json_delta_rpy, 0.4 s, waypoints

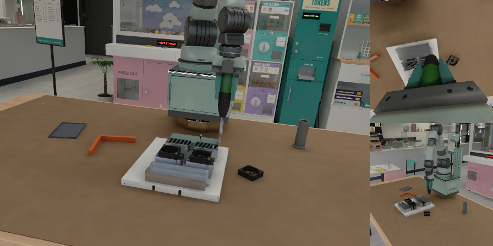R 288 108 208, 0 0 -100, 0 100 0, 37. Camera 1210 152 428, -93 -17 -33, -20 98 7

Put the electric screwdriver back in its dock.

{"arm": {"position": {"x": -13.9, "y": 72.4, "z": 53.6}, "rotation": {"roll": 0.0, "pitch": 0.0, "yaw": 10.8}, "grip": 0.00}}
